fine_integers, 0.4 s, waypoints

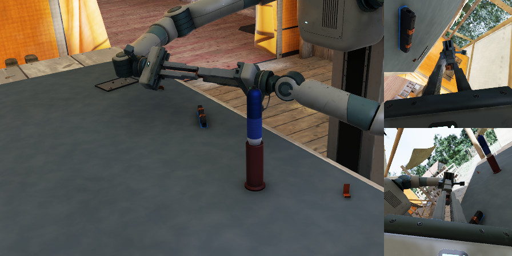R 622 -10 150, -50 87 0, 61 36 -71, 12. L 598 13 145, 51 -86 1, 60 37 71, 30. Base. Camera 1254 1118 573, -43 -80 -42, -86 50 -6
62173,-995,15007,-12467,-9612,-2060,1154,59813,1287,14457,12333,9552,-2000,3024,0,0,0

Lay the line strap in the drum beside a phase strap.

62119,-1047,14964,-12459,-9613,-2068,866,59943,1172,14458,12301,9546,-1970,1424,-16,35,1
